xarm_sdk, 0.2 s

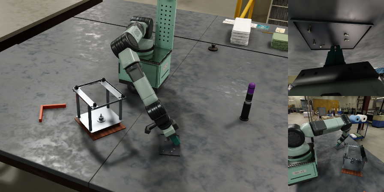R 428 351 21, -28 41 -87, -82 -57 0, 6. Camera 1627 648 1026, -79 -31 -53, -39 92 4
arm.set_servo_cartesian([427.6, 351.3, 21.4, -180.0, 30.1, -55.4])
arm.set_gripper_position(55)

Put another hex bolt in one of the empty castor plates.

arm.set_servo_cartesian([427.7, 351.3, 21.6, -179.9, 30.0, -55.4])
arm.set_gripper_position(61)
